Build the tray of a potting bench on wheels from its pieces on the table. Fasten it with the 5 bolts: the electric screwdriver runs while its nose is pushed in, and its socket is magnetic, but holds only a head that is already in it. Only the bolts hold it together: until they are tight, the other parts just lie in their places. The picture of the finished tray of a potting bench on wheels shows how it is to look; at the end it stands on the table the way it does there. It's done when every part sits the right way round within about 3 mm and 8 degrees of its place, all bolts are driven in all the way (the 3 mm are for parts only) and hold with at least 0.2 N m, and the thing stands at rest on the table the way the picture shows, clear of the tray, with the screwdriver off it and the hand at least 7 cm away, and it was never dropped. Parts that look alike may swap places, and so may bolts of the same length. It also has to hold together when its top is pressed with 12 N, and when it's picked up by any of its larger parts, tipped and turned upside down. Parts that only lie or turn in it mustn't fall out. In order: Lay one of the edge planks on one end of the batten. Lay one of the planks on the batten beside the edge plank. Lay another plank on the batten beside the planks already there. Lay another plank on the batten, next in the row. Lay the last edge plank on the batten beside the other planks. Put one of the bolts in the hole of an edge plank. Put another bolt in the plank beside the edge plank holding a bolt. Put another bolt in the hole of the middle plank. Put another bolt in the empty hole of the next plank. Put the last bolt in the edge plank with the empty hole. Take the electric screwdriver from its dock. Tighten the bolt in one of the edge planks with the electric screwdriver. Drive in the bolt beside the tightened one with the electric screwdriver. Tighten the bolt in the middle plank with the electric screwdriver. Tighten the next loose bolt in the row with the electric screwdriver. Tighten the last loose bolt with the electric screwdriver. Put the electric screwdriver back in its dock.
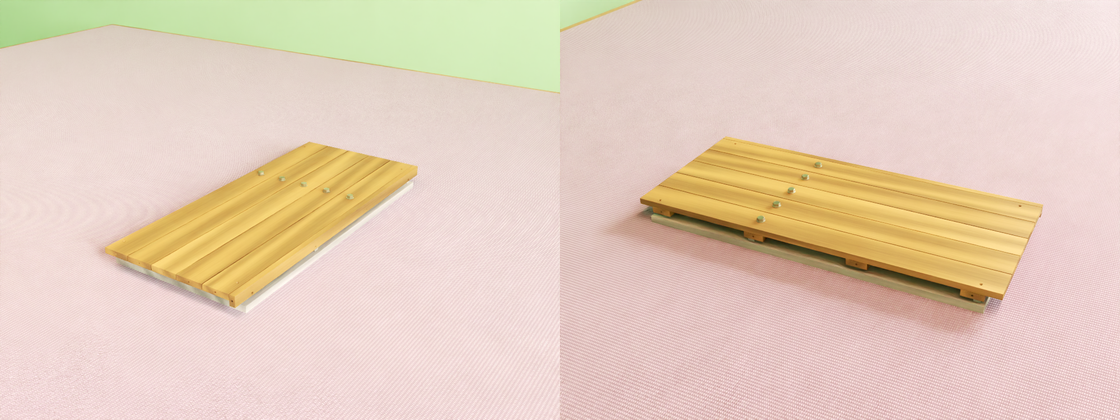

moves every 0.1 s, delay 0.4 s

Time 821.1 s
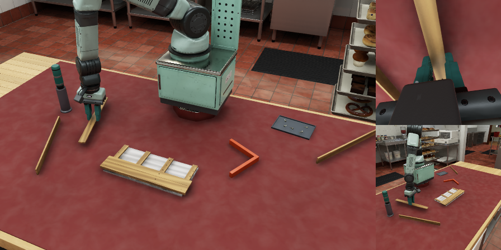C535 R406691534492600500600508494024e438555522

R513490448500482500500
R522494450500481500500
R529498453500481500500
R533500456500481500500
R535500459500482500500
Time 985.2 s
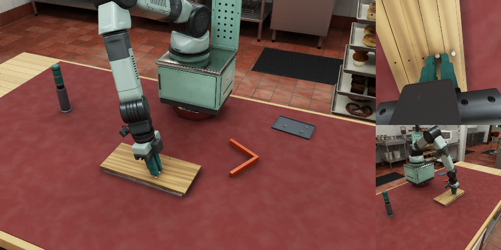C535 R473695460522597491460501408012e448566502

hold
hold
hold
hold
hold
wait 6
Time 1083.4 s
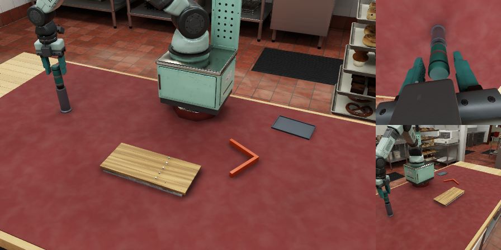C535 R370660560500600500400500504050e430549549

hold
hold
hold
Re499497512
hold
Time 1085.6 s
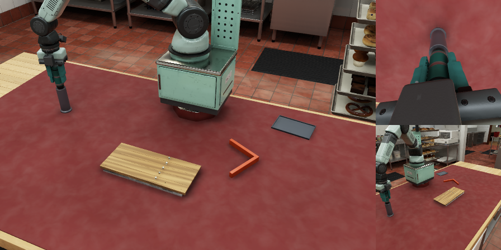C535 R370666560500600500400500505032e428550553

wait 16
R500496500
R500489500
R500482500
R500478500
R499472501
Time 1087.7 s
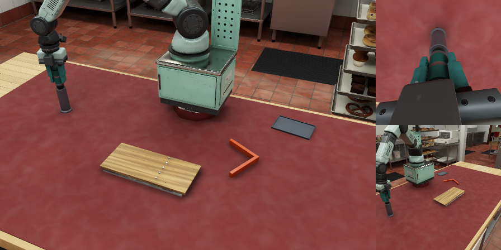C535 R370665560500600500400500505032e428550554

R499465501
R499459501
R500458500
R502457497
R505458494500498500500
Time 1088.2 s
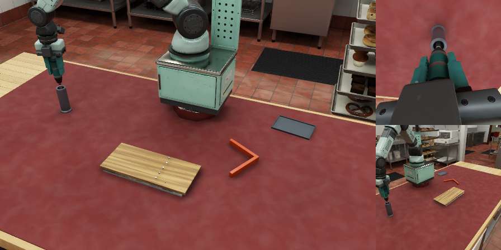C535 R370653561500600500400500505032e434544554

R514469483500495500500
R526485472500491500500
R535498462500488500500
R537503460500488500500
R536504459500488499500
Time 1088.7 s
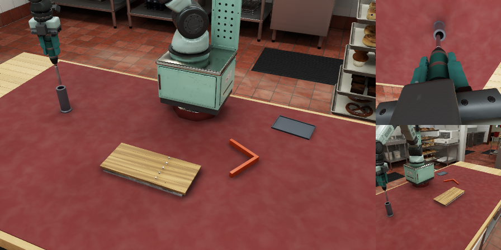C535 R374633556500600500400500500032e444534554

R536504457500487499500
R535504457500487500500
R533505457500487500500
R532504457499487500500
R532504457499488499500
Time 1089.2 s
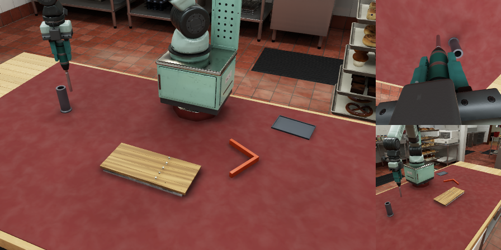C535 R391634537500600500402500480032e456527549

R534503457500488500500
R535504458500487500500
R537504459500487500500
R537504460500488499500e514499485
R538503462500488499500
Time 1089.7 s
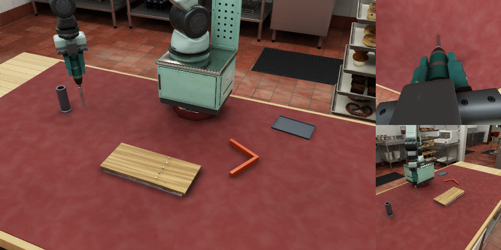C535 R408637515500600500409500459032e463525543

R539504463500488500500
R540504464500488500500
R540504465499488500500
R541504465499488500500
R541503465500488500500
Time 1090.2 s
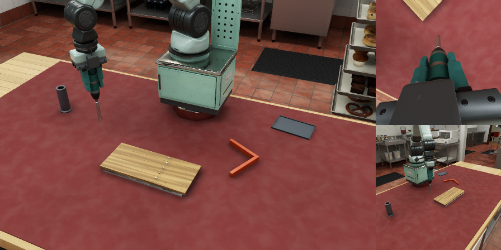C535 R430639493500600501422500438032e471524536

R540503464500488500500
R540504464500488500500
R541504463500487499500
R540504464500487499500
R538506465500488500500
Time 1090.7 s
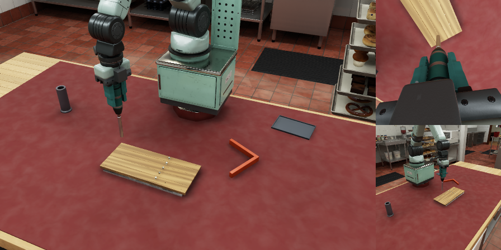C535 R448641477500600500435500424032e477526528

R536509465499489500500
R528515471499491500500
R521522478500493500500
R512522488500496500500
R506518496
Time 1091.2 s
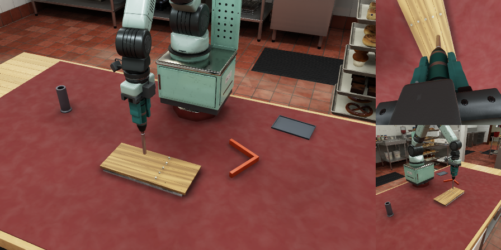C535 R468645458500600501454500411032e482531517

R501510499
hold
hold
hold
hold
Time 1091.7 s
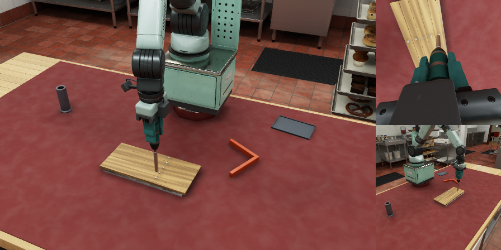C535 R475655452500600500460500408032e482537508

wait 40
R499502500
R498506501
R498508501
R498509500
R498508500
R498507501
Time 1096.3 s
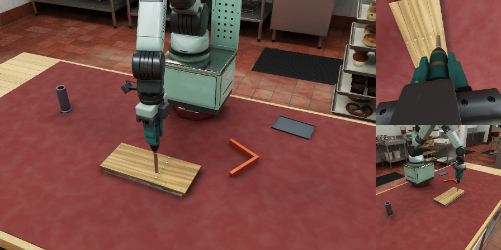C535 R474655452500600500460500409032e482537508

R499505500
R500504500
R500503500
R500502500
R500502500
